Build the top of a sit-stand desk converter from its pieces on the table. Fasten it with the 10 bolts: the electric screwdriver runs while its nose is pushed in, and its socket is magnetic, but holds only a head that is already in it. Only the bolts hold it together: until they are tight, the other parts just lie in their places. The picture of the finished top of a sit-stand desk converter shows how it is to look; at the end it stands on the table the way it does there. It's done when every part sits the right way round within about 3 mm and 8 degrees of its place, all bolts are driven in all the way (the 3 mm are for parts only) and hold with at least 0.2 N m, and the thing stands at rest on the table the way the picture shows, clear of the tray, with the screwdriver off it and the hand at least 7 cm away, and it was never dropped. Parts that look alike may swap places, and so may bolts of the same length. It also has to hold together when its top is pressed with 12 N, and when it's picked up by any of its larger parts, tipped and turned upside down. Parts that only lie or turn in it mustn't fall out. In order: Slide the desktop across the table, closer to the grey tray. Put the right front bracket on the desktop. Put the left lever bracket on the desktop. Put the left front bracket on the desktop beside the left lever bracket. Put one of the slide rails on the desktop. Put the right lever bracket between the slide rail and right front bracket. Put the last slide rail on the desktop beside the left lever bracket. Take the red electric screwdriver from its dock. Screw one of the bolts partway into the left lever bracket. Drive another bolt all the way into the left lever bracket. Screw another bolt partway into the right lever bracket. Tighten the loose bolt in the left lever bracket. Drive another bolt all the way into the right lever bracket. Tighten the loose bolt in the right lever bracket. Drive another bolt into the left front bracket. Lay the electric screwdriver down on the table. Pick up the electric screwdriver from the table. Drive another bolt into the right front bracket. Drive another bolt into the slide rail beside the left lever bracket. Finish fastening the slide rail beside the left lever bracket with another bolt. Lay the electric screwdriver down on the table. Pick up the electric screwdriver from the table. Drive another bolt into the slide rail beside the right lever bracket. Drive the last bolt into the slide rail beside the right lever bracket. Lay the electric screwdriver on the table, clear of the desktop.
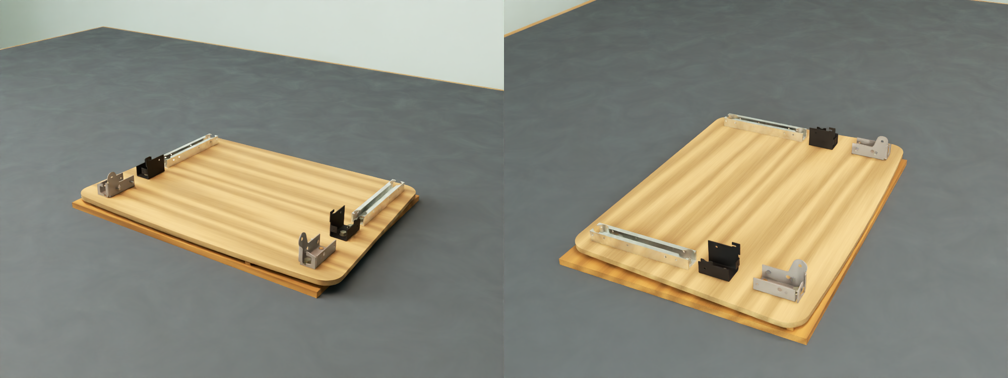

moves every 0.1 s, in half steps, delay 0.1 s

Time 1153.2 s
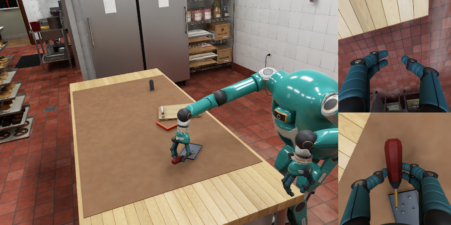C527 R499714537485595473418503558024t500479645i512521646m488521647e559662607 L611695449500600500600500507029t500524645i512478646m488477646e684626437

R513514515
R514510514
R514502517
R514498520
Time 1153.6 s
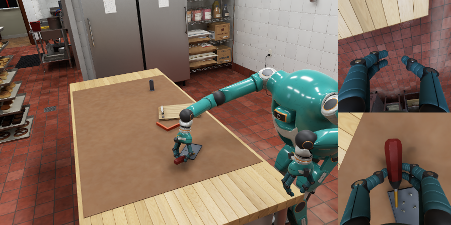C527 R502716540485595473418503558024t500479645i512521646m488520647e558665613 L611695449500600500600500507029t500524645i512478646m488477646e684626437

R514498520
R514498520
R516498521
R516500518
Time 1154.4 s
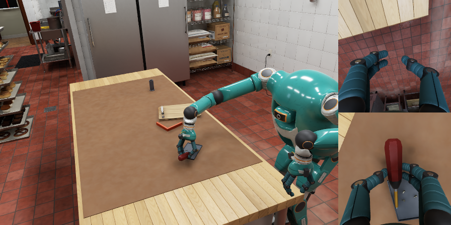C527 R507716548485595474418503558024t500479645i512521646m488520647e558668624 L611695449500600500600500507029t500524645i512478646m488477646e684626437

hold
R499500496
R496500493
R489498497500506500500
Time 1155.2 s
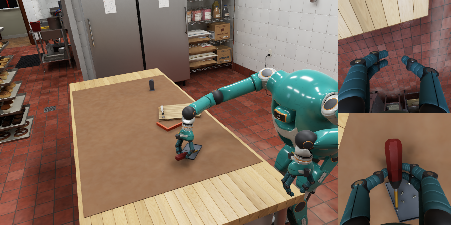C527 R503716548483595476426504567024t500479645i512521646m488520647e558667621 L611695449500600500600500507029t500524645i512478646m488477646e684626437

R486498503499512501500
R492498503500508500500
Rt500521491
hold
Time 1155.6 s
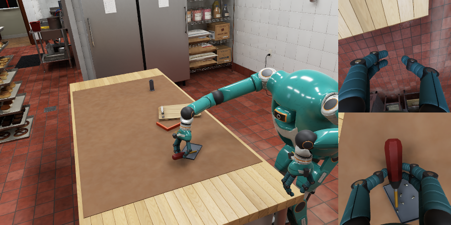C527 R500716548481595476430504572024t500479645i512521646m488520647e558667620 L611695449500600500600500507029t500524645i512478646m488477646e684626437

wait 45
R501498501
R504498504500498503500
R509498508
R513498513
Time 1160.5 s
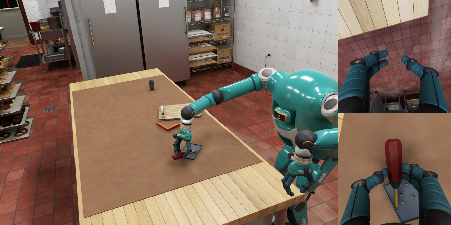C527 R501716549480595476430503571024t500479645i512521646m488520647e558667622 L611695449500600500600500507029t500524645i512478646m488477646e684626437

R516498515
R514500520e500500531
R511500520
R504498521500504500500
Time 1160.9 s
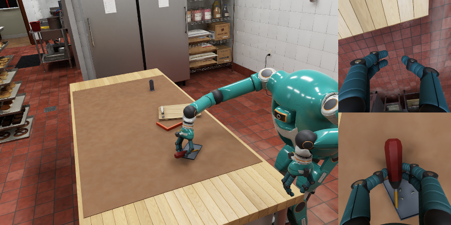C527 R504716553480595476430503571024t500479645i512521646m488520646e558668628 L611695449500600500600500507029t500524645i512478646m488477646e684626437

R499498521500510500500
R493498521500514500500
R493500521499516499500
R493498521500516500500
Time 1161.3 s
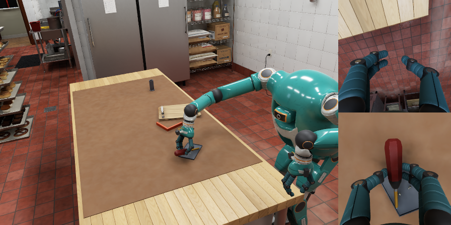C527 R504716557478595478435503576024t500479645i512521646m488520646e559669632 L611695449500600500600500507029t500524645i512478646m488477646e684626437

R496498521499514501500
R500498520499510501500
R504500521
R504498518t500521492
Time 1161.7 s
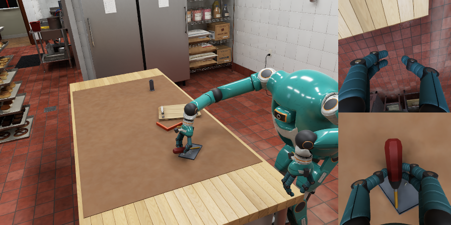C527 R503716562476595479443503582024t500479645i512521646m488520646e559669636 L611695449500600500600500507029t500524645i512478646m488477646e684626437

R504498516
R504498510
R501498507
R499498504
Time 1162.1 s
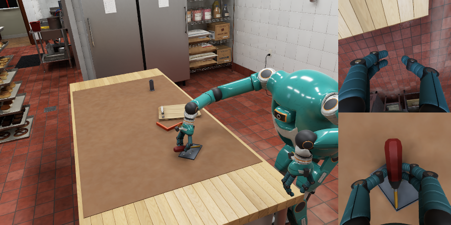C527 R504716565476595479443503582024t500479645i512520646m488520646e560669638 L611695449500600500600500507029t500524645i512478646m488477646e684626437

hold
hold
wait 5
R503498500
R504498501
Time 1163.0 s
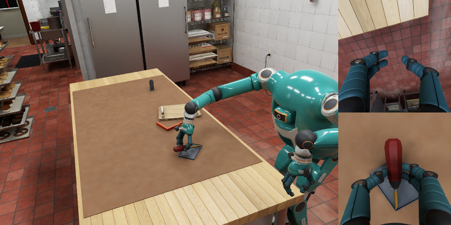C527 R504716565476595479443503582024t500479645i512520646m488520646e560669639 L611695449500600500600500507029t500524645i512478646m488477646e684626437

R504498501
hold
R501498501
R503498503
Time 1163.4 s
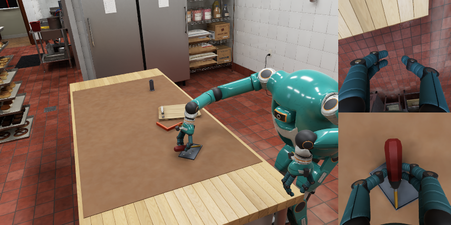C527 R504716565476595479443503582024t500479645i512520646m488520646e560669639 L611695449500600500600500507029t500524645i512478646m488477646e684626437

hold
R504498501t500522491
hold
R500498500
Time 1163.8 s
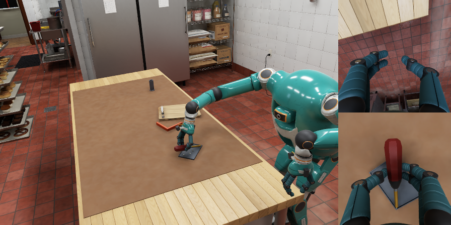C527 R505716565476595479443503582024t500479645i512520646m488520646e560669640 L611695449500600500600500507029t500524645i512478646m488477646e684626437

R500500500
hold
hold
hold
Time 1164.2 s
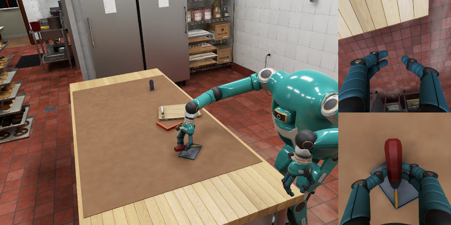C527 R505716565476595479443503582024t500479645i512520646m488520646e560669639 L611695449500600500600500507029t500524645i512478646m488477646e684626437

hold
hold
hold
hold
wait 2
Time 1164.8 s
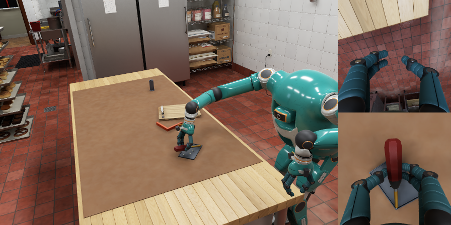C527 R505716565476595479443503582024t500479645i512520646m488520646e560669639 L611695449500600500600500507029t500524645i512478646m488477646e684626437

hold
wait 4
R504498496500496500500
R508500491500490500500
R513500487500486500500
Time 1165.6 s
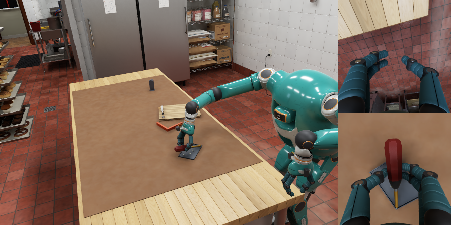C527 R505716564477595479440503580024t500479645i512520646m488520646e560670639 L611695449500600500600500507029t500524645i512478646m488477646e684626437

R514500486500486500500
R515498487500486500500
R514498489500486500500
R508500491501490499500
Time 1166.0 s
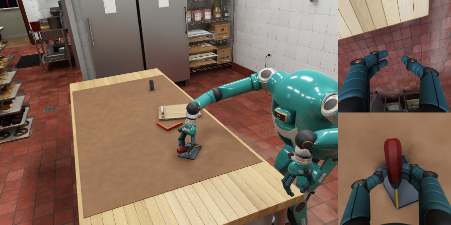C527 R508716561479595476431503573024t500479645i512520646m488520646e560670638 L611695449500600500600500507029t500524645i512478646m488477646e684626437

R499500493
R493498493
R491496492
R490496490
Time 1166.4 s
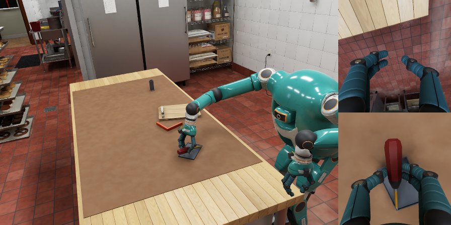C527 R507716560480595477430503571024t500479645i512520646m488520646e559669636 L611695449500600500600500507029t500524645i512478646m488477646e684626437

R487498490499500501500
R491498492
hold
hold
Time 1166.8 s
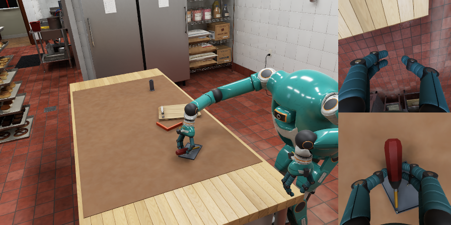C527 R505716558480595476430503571024t500479645i512520646m488520646e559669634 L611695449500600500600500507029t500524645i512478646m488477646e684626437

hold
hold
hold
hold
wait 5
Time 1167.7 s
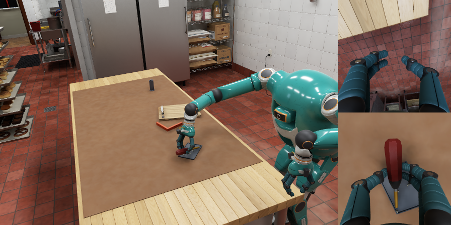C527 R505716558480595476430503571024t500479645i512520646m488520646e559669634 L611695449500600500600500507029t500524645i512478646m488477646e684626437

hold
hold
hold
hold
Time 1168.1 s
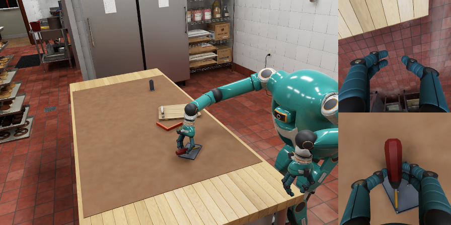C527 R505716558480595476430503571024t500479645i512520646m488520646e559669634 L611695449500600500600500507029t500524645i512478646m488477646e684626437

hold
hold
hold
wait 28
R504498504
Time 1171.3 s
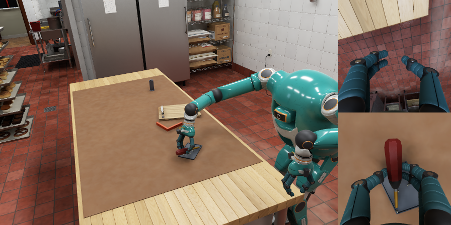C527 R505716558480595476430503571024t500479645i512520646m488520646e559669634 L611695449500600500600500507029t500524645i512478646m488477646e684626437

R507500507
R509500508i500483494
R509498506
R510498504
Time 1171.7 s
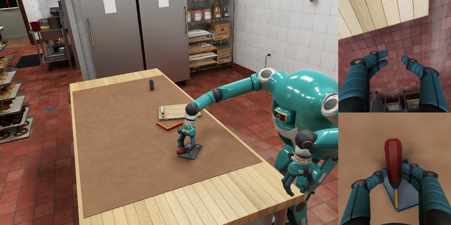C527 R507716559480595476430503571024t500479645i512520646m488520646e559670636 L611695449500600500600500507029t500524645i512478646m488477646e684626437

R507498504
R504498504
R504500504
R503500503
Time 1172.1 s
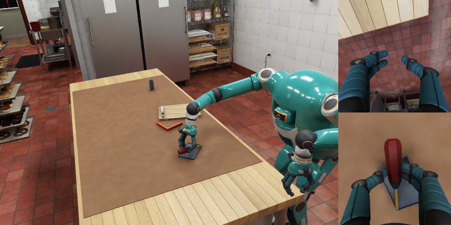C527 R508716560480595476430503571024t500479645i512520646m488520646e560670637 L611695449500600500600500507029t500524645i512478646m488477646e684626437

R501498501
R501498501
R503498503
R501498504
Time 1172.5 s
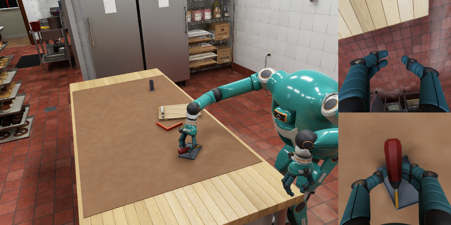C527 R509716561480595476430503571024t500479645i512520646m488520646e560670638 L611695449500600500600500507029t500524645i512478646m488477646e684626437

hold
R503498503
hold
R501500504
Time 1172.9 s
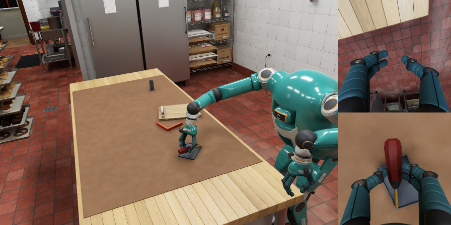C527 R509716561480595476430503571024t500479645i512520646m488520646e560670638 L611695449500600500600500507029t500524645i512478646m488477646e684626437

R500500500
hold
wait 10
R500498500
R496498499
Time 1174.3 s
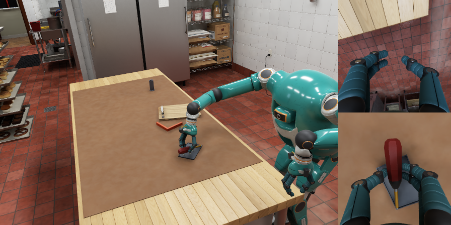C527 R509716561480595476430503571024t500479645i512520646m488520646e560670638 L611695449500600500600500507029t500524645i512478646m488477646e684626437

R491498494503502503500
R491498489511506511500
R493498487517508517500
R494498486518508521500
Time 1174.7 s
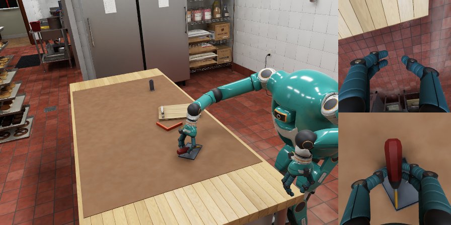C527 R507716560473595484433493573024t500479645i512520646m488520646e559669634 L611695449500600500600500507029t500524645i512478646m488477646e684626437

R494498489520508523500
R499498493521508521500
R501496496517508517500
hold
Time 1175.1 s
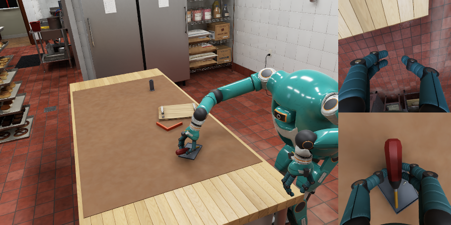C527 R506716558458591500440472575024t500479645i512520646m488520646e558668627 L611695449500600500600500507029t500524645i512478646m488477646e684626437

R501498499501502504500
R500498500
hold
hold
hold
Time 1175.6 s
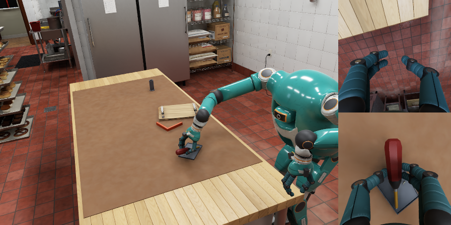C527 R506716558456590501441471575024t500479645i512520646m488520646e558668627 L611695449500600500600500507029t500524645i512478646m488477646e684626437

hold
hold
hold
hold
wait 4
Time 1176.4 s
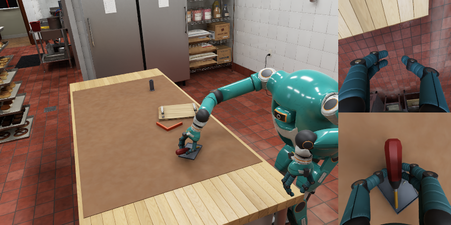C527 R506716558456590501441471575024t500479645i512520646m488520646e558668627 L611695449500600500600500507029t500524645i512478646m488477646e684626437

hold
hold
hold
hold
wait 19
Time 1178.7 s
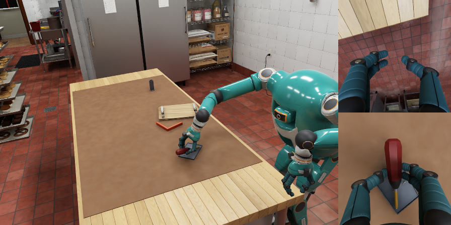C527 R506716558456590501441471575024t500479645i512520646m488520646e558668627 L611695449500600500600500507029t500524645i512478646m488477646e684626437

hold
hold
Rt500522490
hold
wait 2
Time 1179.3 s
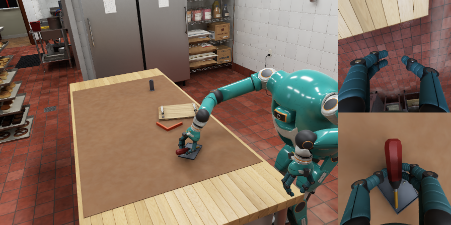C527 R506716558456590501441471575024t500479645i512520646m488520646e558668627 L611695449500600500600500507029t500524645i512478646m488477646e684626437

hold
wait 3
R500482500
R500460500
R496436510497502503500
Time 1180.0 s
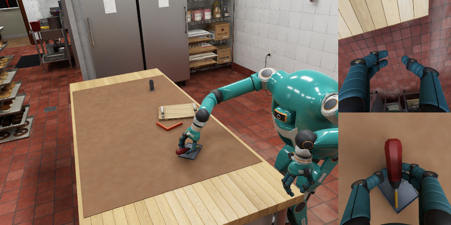C527 R506713558456590501441471575024t500479645i512520646m488520646e558667627 L611695449500600500600500507029t500524645i512478646m488477646e684626437

R490422524493508507500e492466531
R475426548483516514500
R459446572476522521500
R452462588475526526500
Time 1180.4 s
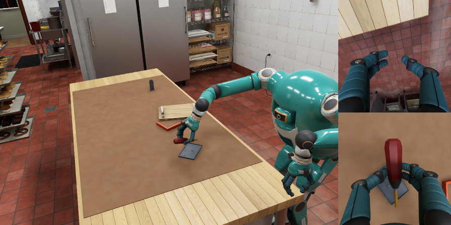C527 R502698565449586497450474582024t500479645i512520646m488520646e558662639 L611695449500600500600500507029t500524645i512478646m488477646e684626437

R454466589476526527500e520498588
R457470589479524527500t500522491
R457472589482522527500
R459476592485520527500e531496573
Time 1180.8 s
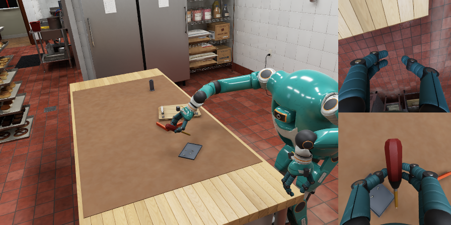C527 R491691585432573494471481594024t500479645i512521646m488520646e563663657 L611695449500600500600500507029t500524645i512478646m488477646e684626437

R461476596486520528500
R464480596486520528500
R468484598489518528500e537496562
R471482595490516527500
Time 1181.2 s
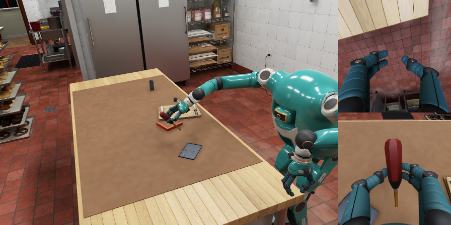C527 R482686606418557498489488599024t500479645i512520646m488520646e571662672 L611695449500600500600500507029t500524645i512478646m488477646e684626436

R475484593492516525500e538510546
R478488591494516525500e540536537
R482492586496516524500e541554527
R486494585497514523500e543560520
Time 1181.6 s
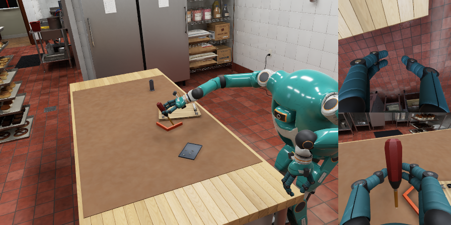C527 R477683627408540505502492600024t500479645i512521646m488520646e580668681 L611695449500600500600500507029t500524645i512478646m488477646e684626437

R488490583497514523500e542560514
R490496583497514523500e542562508
R490496583500514523500e542564503
R493494583502512524500e541564496
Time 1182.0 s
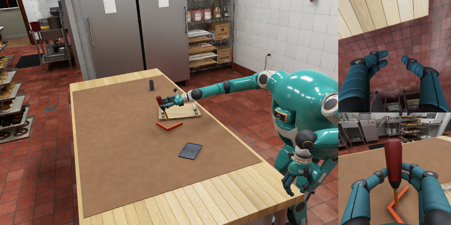C527 R474681645404524514513496599024t500479645i512520646m488520646e589681683 L611695449500600500600500507029t500524645i512478646m488477646e684626437

R496496583500512523500e540566486
R499498581502512521500e537566477
R502500581503514523500e534566469
R503502571503512520500e528560463
